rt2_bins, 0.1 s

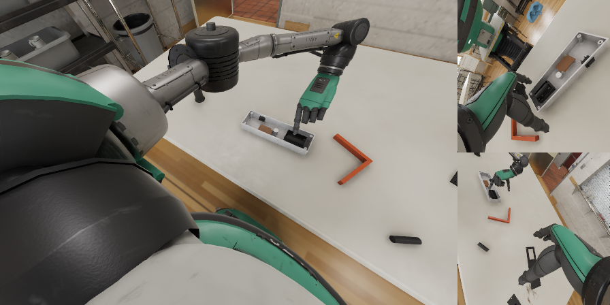R 404 -408 317, 0 0 -100, 76 65 0, 96, tips 15 -12 123, 21 102 125, 4 106 125, -13 106 121, -28 105 102. L 520 57 87, 3 -20 -98, 99 -13 6, 72, tips 15 12 123, 16 -106 124, 6 -44 74, -10 -40 66, -22 -39 59. Base. Head 35 54. Camera 122 42 492, 35 34 -87, 57 -82 -9

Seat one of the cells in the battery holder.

0 128 128 128 128 128 128 0 128 128 128 128 128 128 128 128 128 128 128 128 128 128 128 123 131 128 126 129 115 64 128 128 128 128 128 128 128 128 128 128 128 128 128 128 128 128 128 128 128 128
